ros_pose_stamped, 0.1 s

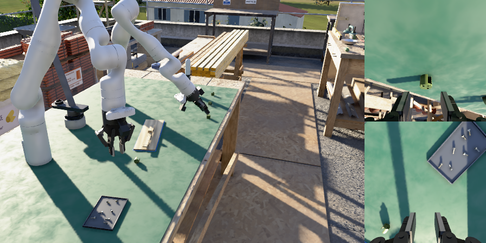R 459 -390 163, 0 0 -100, -63 -77 0, 26. L 591 284 58, 45 43 -79, -69 72 0, 42. Camera 958 -1223 702, -28 86 -42, 95 31 1
right_pose: {position: {x: 0.4587, y: -0.3901, z: 0.1634}, orientation: {x: 0.942, y: -0.337, z: 0.001, w: 0.000}}
right_gripper: {position: 0.0261}
left_pose: {position: {x: 0.5914, y: 0.2839, z: 0.0583}, orientation: {x: -0.351, y: 0.877, z: 0.122, w: 0.304}}
left_gripper: {position: 0.0422}

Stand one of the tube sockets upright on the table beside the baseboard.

left_pose: {position: {x: 0.5942, y: 0.2871, z: 0.0493}, orientation: {x: -0.351, y: 0.877, z: 0.122, w: 0.304}}
